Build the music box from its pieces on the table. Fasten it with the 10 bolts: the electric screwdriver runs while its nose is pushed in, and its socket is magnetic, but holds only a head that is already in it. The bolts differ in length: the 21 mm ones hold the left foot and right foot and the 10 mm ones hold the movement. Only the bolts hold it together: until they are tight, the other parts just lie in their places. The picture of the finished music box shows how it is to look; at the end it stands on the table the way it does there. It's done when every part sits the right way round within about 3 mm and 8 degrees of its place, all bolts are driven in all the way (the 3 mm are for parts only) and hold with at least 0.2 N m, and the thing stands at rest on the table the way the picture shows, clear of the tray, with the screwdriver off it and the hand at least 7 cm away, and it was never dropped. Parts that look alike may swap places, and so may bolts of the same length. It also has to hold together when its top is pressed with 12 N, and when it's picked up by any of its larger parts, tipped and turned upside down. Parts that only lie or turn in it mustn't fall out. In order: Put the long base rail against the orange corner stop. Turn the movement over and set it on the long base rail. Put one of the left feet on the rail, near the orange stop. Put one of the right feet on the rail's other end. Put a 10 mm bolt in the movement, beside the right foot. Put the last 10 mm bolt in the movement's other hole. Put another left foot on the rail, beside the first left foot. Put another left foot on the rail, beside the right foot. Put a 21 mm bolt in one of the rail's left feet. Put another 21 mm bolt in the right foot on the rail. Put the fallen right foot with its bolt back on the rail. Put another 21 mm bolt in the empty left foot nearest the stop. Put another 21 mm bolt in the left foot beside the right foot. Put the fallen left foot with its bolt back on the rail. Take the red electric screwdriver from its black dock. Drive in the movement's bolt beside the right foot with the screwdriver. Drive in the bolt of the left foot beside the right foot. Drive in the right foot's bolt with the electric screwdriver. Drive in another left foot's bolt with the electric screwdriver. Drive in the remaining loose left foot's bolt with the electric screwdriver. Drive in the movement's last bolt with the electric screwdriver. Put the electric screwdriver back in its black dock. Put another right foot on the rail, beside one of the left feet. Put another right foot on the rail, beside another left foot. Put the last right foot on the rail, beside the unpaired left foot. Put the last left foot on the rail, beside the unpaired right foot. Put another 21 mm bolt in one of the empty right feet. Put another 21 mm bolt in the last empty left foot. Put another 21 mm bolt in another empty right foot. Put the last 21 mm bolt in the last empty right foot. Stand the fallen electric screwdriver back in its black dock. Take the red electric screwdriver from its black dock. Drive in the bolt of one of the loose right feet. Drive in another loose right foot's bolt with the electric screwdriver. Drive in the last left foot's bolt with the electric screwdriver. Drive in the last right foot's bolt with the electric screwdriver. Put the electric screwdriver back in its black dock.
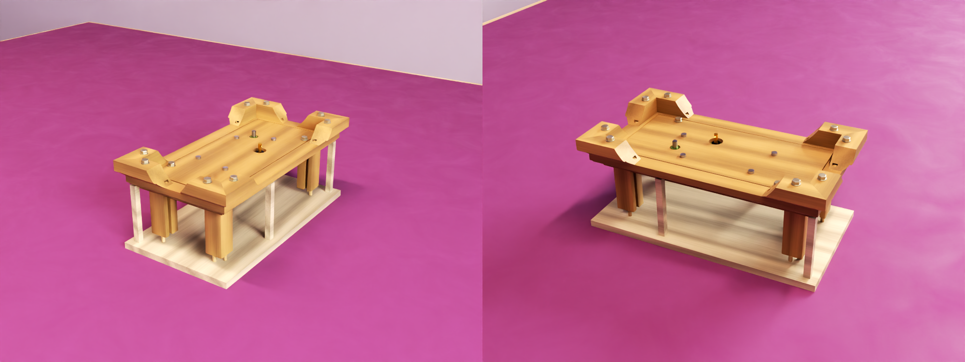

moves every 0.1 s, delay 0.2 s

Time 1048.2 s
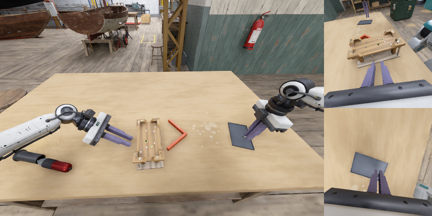C543 R601614326491600499501499400006e635537257 L466617320576564497495501400020e380561257

R482497496502484508500
R482497496503484508500e501497498
R482497495503484507500
R481497495503484507500
R481497495503484508500
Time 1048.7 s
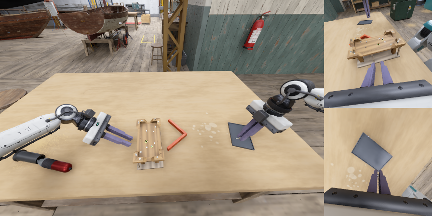C543 R591612323478597498532505405006e635537257 L466617320576564497495501400020e380561257

R482496496504484508500
R482496495505484508500
R481497495505485508500
R481497496505485508500
R481496497506484508500
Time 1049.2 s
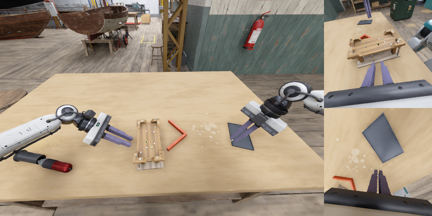C543 R581611320465594496557518420006e636538256 L466618320576564497495501400020e380562257

R481496496506485508500
R482497495506485508500
R482497496507485508500
R481496496508486508500
R481496495508486508500
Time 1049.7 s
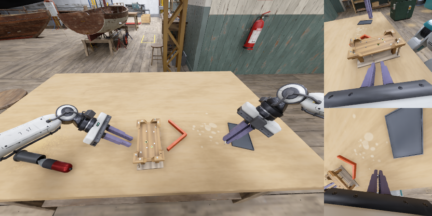C543 R571609318453588494574536443006e636540256 L466617320576564497495501400020e380562257

R482496496508486509500
R482496496508486509500
R482496496509487508500
R481496495509487508500
R481495496510487509500
